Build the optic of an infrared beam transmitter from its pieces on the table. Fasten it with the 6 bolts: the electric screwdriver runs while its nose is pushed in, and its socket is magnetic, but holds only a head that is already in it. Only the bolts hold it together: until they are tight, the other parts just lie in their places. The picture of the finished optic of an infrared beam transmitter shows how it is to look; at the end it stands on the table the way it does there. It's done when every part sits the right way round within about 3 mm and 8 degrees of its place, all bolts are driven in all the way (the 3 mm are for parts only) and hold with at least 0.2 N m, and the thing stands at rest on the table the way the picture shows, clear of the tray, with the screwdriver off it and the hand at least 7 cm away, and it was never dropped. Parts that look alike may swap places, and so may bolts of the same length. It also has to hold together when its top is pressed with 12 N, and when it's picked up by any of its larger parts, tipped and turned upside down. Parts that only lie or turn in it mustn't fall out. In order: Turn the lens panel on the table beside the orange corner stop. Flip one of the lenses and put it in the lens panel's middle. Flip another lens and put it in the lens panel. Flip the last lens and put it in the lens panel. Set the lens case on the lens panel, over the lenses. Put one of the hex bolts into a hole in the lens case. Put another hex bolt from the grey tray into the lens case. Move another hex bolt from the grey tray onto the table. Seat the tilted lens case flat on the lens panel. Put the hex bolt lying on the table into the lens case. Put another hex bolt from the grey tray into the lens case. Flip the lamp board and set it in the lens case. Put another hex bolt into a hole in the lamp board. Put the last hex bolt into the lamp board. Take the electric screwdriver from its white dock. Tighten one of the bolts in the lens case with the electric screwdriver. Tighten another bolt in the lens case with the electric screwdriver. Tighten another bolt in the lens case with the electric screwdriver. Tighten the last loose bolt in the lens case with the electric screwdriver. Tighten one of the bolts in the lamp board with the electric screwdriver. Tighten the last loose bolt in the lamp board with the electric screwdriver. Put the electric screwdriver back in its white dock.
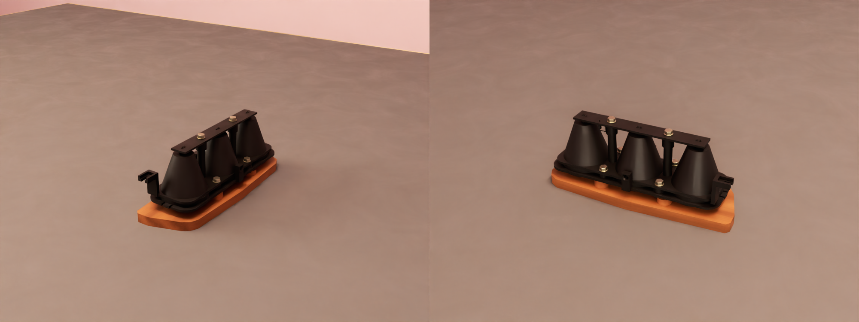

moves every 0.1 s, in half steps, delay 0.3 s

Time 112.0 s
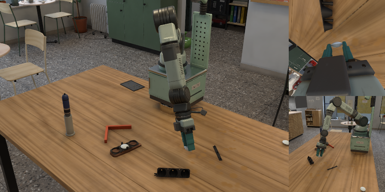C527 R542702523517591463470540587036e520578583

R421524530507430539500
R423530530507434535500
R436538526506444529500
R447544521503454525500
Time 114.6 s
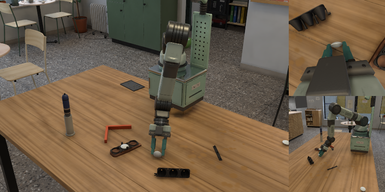C527 R510719535488580442402500519036e532592574

R503504510502502498500
R504504515508502497500
R504506517519500496500
R504506515527500496500
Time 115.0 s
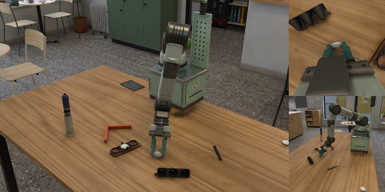C527 R510720535488580441402500519036e532592574

R502506512533500494508
R502506512535500493500
R503504510535500493500
R503504508535500493500
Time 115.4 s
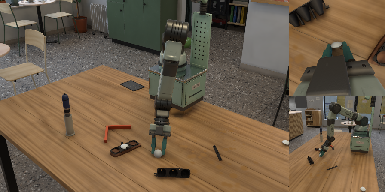C527 R511720538489586450402500520037e530589575

R501504506535500493500
R501504506533500492500
R501504506529500494500
R501502504521500495500
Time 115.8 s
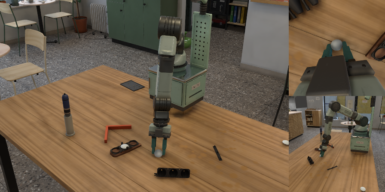C527 R512721540493595470402499520037e523586578

R502502502510500497500
R502502502504500499500
hold
hold
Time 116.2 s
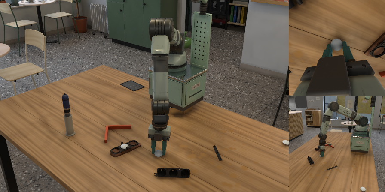C527 R512721541498600493402500520036e515588578

R500502500
Re519502494
hold
hold
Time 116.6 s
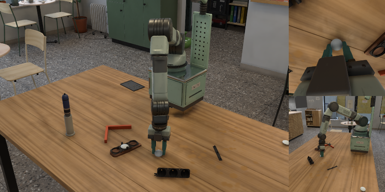C527 R512721541499600495402500520036e514588578

hold
hold
hold
hold
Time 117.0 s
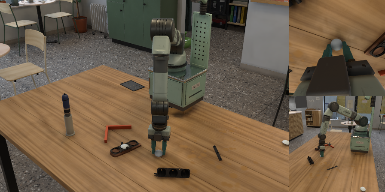C527 R512721541499600495402500520036e517588578

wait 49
R500504502
R501504504
R501506504
R501504504
R500498502
R497490504
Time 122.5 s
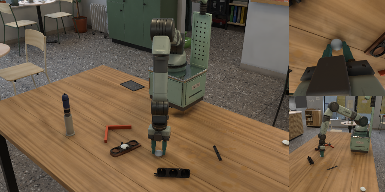C527 R512721542499600495402500520036e517588578

R491478505500506500500
R481466509500516498500
R463456519502528498500
R446454529502538498500
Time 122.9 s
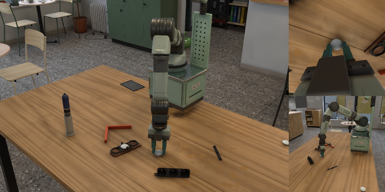C527 R512721542499600495402500520036e517587578

R428460539504550497500
R419474544504556497500
R421492546504556497500
R428504541504552499500
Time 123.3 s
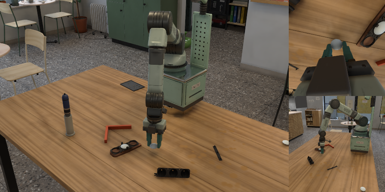C527 R505713546499600496407501537036e513580583

R443516531504542499500
R459518523502530500500
R476516513500516500500
R489512507500508500500
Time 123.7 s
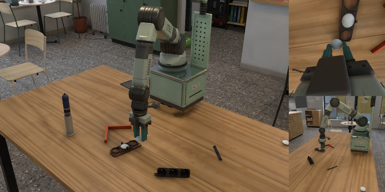C527 R489710555501600499429501570036e504578588

R496508501
hold
R500500500
hold
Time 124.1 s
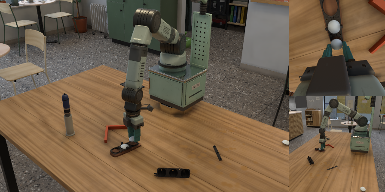C527 R483713558501600500440500580036e500580588

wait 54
R500502500505500493500
R500504500515500482500
R502508502522500473500
R502510502522500471500
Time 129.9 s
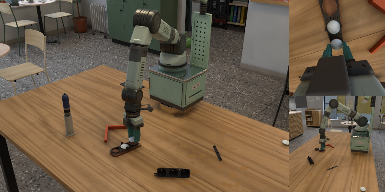C527 R483713558501600500440500580036e500581588

R502510500515500478500
R500510500
R500508498
R498504498
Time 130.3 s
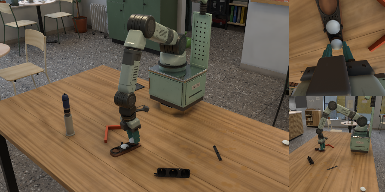C527 R484715559517598513440500580036e493587588

R496502497500500502500
R496500497497500504500
R496502497495500507500
R498502498490500513500
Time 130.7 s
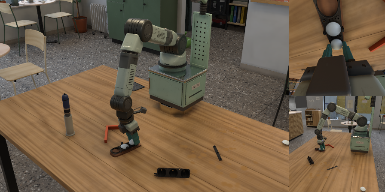C527 R484716558521596515440500580036e491590588

R500502498490500515500
R498502498490500515500
R498502500492500511500
R498502500
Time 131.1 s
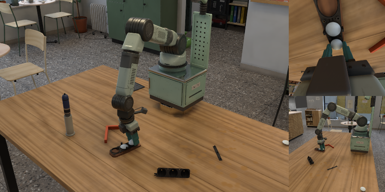C527 R483717558516598512440500580036e493589587

hold
hold
hold
hold
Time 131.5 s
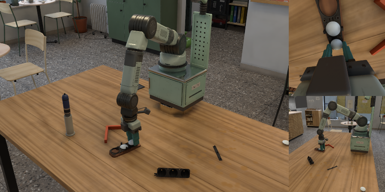C527 R483717558509599507440500580036e496586587

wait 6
R500500500500500500514
R500500500500500500505
hold
hold
hold
hold
